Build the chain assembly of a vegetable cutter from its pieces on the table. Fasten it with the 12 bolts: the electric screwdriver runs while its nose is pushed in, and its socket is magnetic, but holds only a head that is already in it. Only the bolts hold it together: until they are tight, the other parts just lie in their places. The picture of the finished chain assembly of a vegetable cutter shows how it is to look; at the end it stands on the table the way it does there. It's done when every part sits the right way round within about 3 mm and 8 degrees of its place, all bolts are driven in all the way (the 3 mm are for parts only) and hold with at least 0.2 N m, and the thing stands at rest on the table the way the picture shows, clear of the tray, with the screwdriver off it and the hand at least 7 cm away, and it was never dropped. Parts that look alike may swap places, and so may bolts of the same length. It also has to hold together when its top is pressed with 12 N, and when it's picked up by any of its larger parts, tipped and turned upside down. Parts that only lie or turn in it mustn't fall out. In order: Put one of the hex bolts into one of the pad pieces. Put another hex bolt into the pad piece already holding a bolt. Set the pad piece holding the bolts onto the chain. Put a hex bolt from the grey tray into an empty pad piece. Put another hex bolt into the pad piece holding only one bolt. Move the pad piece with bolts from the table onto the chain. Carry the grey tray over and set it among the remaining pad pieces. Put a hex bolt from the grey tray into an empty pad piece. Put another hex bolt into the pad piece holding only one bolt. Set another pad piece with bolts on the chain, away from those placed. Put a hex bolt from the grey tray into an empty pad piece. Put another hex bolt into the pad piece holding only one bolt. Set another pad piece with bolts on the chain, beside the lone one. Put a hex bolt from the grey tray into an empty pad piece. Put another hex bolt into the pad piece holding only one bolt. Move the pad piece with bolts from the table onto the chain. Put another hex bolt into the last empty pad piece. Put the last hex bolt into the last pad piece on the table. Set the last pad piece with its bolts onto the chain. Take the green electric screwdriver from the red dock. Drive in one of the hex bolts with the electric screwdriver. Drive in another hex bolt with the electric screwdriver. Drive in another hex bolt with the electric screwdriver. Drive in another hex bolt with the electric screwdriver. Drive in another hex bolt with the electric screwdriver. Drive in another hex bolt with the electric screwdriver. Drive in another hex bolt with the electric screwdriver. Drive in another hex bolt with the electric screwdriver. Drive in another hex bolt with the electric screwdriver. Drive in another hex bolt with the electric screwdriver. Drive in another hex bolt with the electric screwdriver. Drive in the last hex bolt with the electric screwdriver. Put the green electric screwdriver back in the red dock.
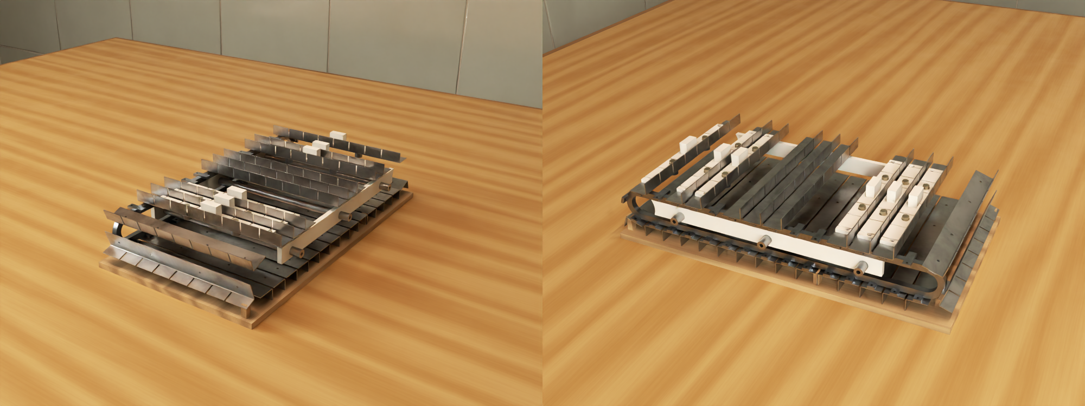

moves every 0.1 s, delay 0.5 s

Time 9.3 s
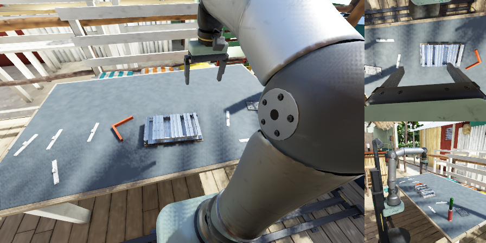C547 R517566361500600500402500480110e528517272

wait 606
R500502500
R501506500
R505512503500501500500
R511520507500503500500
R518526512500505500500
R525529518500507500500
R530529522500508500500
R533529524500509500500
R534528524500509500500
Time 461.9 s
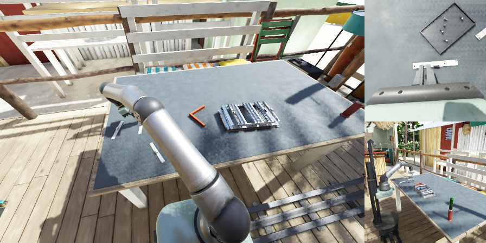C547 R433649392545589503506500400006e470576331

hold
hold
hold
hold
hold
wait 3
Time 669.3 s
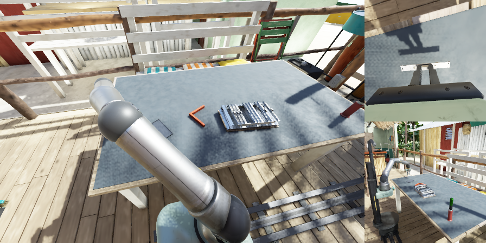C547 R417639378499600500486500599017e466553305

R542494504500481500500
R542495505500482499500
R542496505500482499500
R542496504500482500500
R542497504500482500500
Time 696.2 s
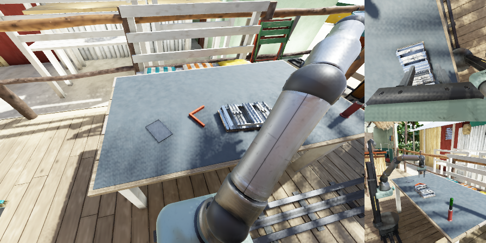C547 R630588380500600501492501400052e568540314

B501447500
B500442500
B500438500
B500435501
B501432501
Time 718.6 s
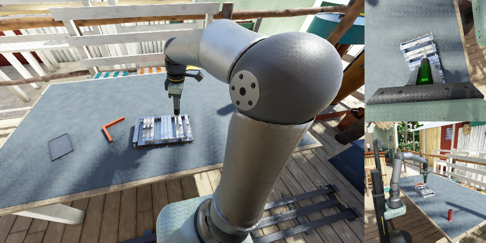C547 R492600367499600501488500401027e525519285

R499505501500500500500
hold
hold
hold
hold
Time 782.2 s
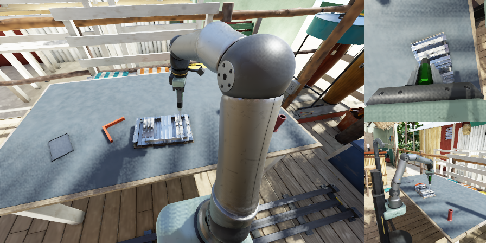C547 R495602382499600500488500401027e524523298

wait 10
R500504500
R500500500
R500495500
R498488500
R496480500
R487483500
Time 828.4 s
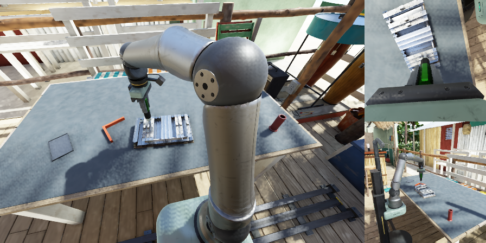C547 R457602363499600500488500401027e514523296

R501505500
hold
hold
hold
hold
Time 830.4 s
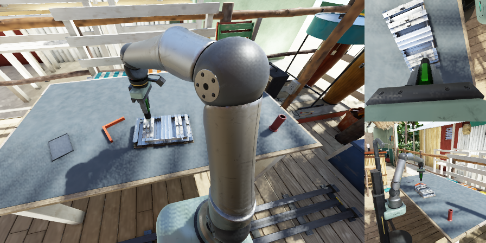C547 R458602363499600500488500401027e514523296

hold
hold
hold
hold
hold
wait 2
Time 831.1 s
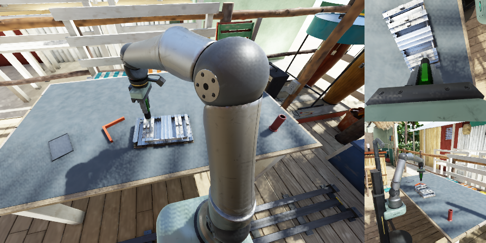C547 R458602363499600500488500401027e514523296

hold
hold
hold
hold
hold
hold
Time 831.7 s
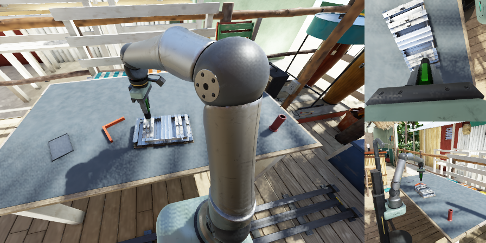C547 R458602363499600500488500401027e514523296

hold
hold
hold
hold
hold
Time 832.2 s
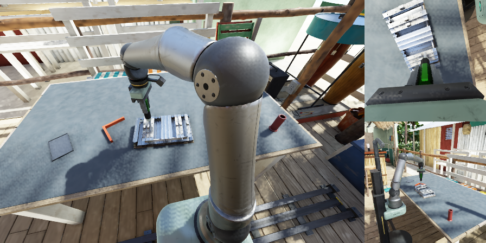C547 R458602363499600500488500401027e514523296

hold
hold
hold
hold
hold
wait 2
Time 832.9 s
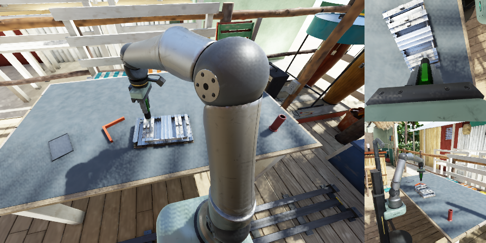C547 R458602363499600500488500401027e514523296

hold
hold
hold
hold
hold
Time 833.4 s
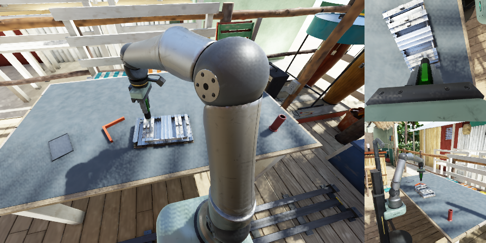C547 R458602363499600500488500401027e514523296

hold
hold
hold
hold
hold
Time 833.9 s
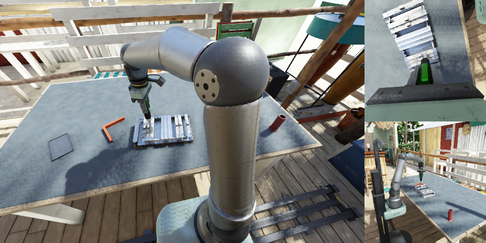C547 R458602363499600500488500401027e514523296

hold
hold
hold
hold
hold
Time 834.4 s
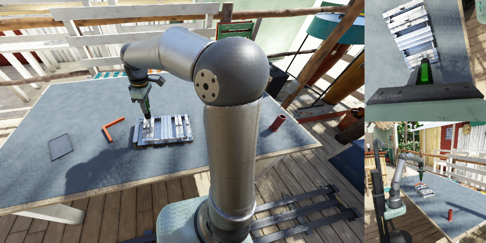C547 R458602363499600500488500401027e514523296

hold
hold
hold
hold
hold
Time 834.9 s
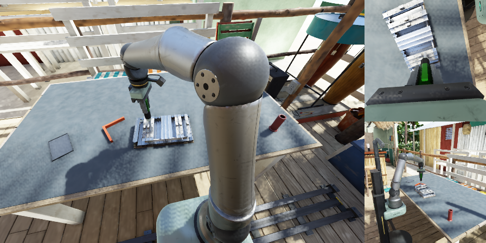C547 R458602363499600500488500401027e514523296

hold
hold
hold
hold
hold
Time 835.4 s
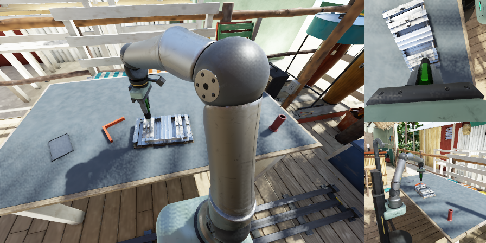C547 R458602363499600500488500401027e514523296

hold
R500503500
R500500500
R500494500
R500486500
R497481500
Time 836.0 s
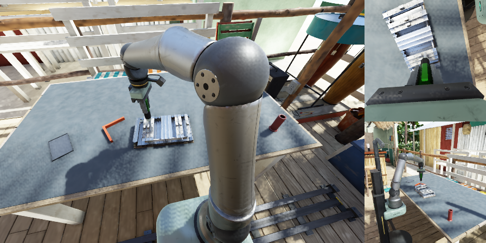C547 R458602363499600500488500401027e514523296

R490488498
R486499498
R490505498
R496507499
R499505500
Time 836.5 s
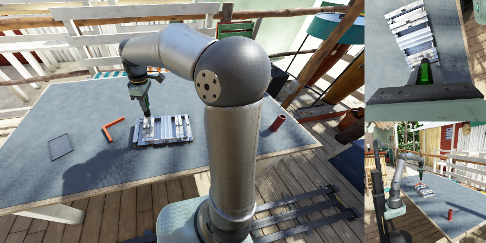C547 R457598363499600500488500401027e515523295

R499503500
R500502500
R500502500
R500502500
R500502500
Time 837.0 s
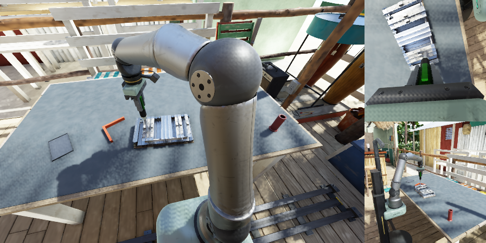C547 R453599362499600500488500401027e513524296

R499503500
R500503500
R500505500
R500505500
R500505500
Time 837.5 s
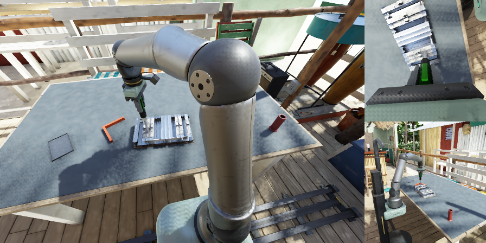C547 R453600362499600500488500401027e513524297

hold
hold
hold
hold
R500504501
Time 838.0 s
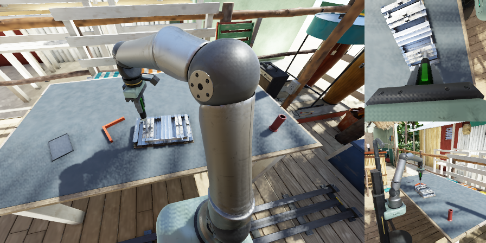C547 R453601362499600500488500401027e512524297

hold
R500504500
R500504500
hold
hold
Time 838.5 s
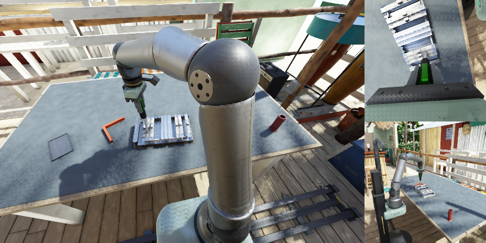C547 R453601362499600500488500401027e512524297

R501505500
hold
hold
hold
hold
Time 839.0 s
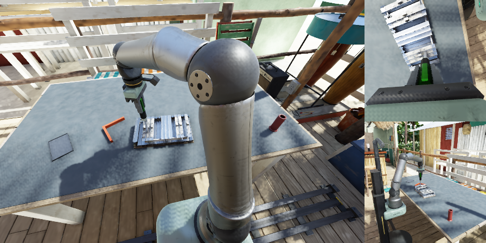C547 R453601362499600500488500401027e512524297

hold
R500505500
hold
hold
hold
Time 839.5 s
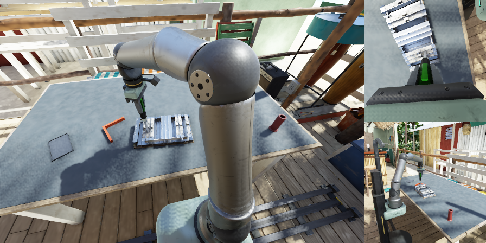C547 R453602362499600500488500401027e513524297

hold
R500505500
hold
hold
hold
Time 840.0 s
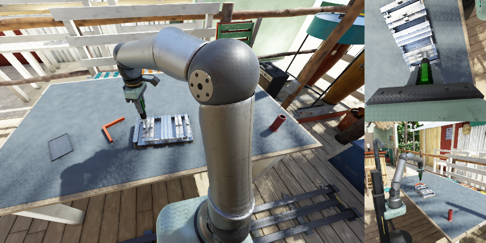C547 R453602362499600500488500401027e512524297

hold
hold
hold
hold
hold
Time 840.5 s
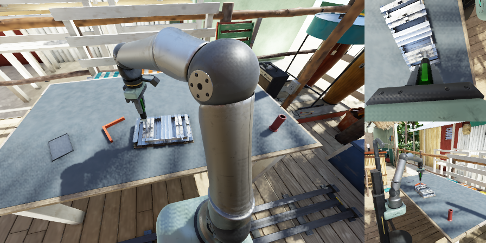C547 R453602362499600500488500401027e512524297

hold
hold
hold
hold
hold
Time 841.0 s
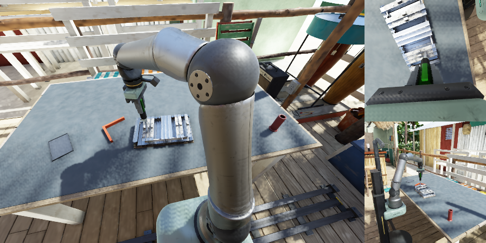C547 R453602362499600500489500401027e512524297

hold
hold
hold
hold
hold
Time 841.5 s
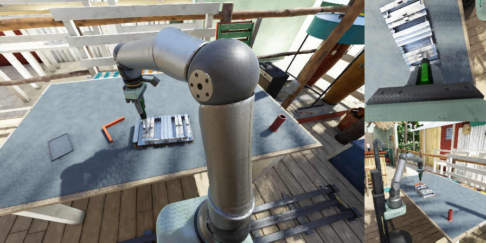C547 R453602362499600500488500401027e512524297

hold
hold
hold
hold
hold
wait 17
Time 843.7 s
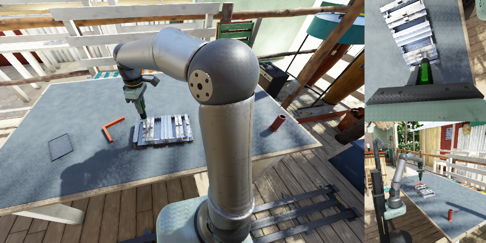C547 R453602362499600500488500401027e512524297

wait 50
R500503500
R500499500
R500493499
R499485499
R496479499
R490489499
R486501499
R490506500
R496507500
R500505500
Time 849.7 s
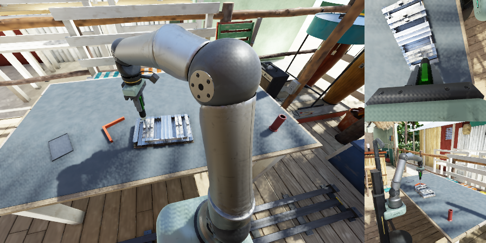C547 R452597362499600500488500401027e513524296

R500503500
R500502501
R500502500
R500502500
R500503500
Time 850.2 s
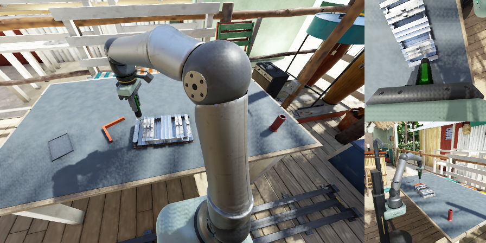C547 R448599362499600500488500401027e511525298

R500504500
R500505500
R500505500
R500506500
hold
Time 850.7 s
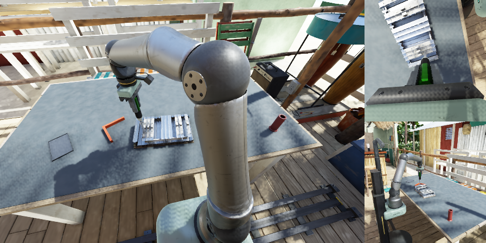C547 R448600362499600500488500401027e510525299

R500505501
R500505500
hold
hold
R500504500
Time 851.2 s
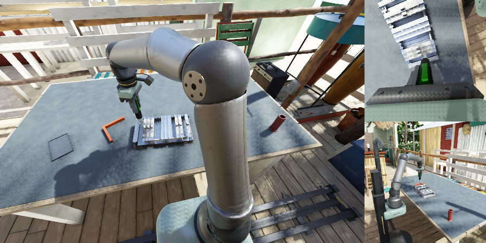C547 R448601362499600500488500401027e510525299

hold
hold
hold
hold
hold
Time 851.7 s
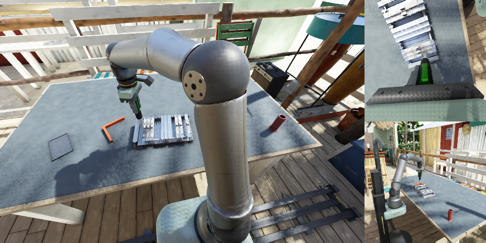C547 R448601362499600500488500401027e510525299

R500504501
hold
hold
R500504500
hold
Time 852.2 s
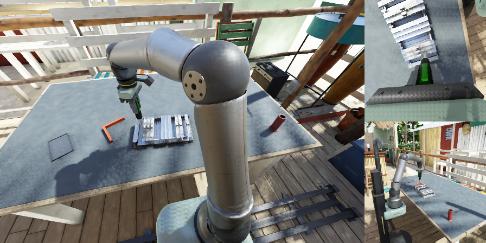C547 R448601362499600500488500401027e510525299

hold
R500504500
hold
hold
hold
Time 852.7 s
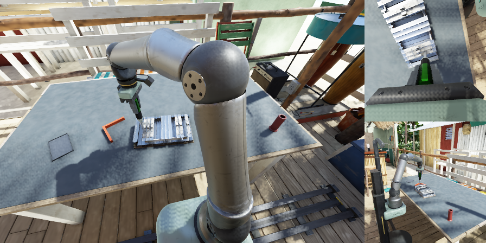C547 R448602362499600500488500401027e510525299

hold
R500504500
hold
R500504500
hold
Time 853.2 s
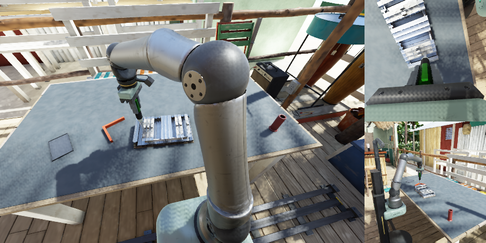C547 R448602362499600500488500401027e510525299

R500505500
hold
hold
R500504501
hold
